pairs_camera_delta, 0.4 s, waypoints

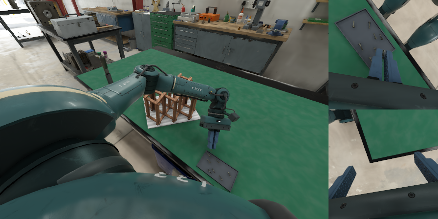R 460 194 204, 0 71 70, 65 -53 54, 110. L 198 150 503, -12 99 5, -99 -11 -12, 6. Base. Head 41 45. Camera 551, 0 -71 -71

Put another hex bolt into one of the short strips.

R: position x=+0 y=+0 z=+0 rotation rx=-0.2 ry=+0.2 rz=+0.0 | L: position x=-70 y=-143 z=+1 rotation rx=+20.2 ry=-19.9 rz=+5.0 grip=-6 | base forward=+0 left=+0 turn_left=+0.0 | head pan=-0.1 tilt=+0.0
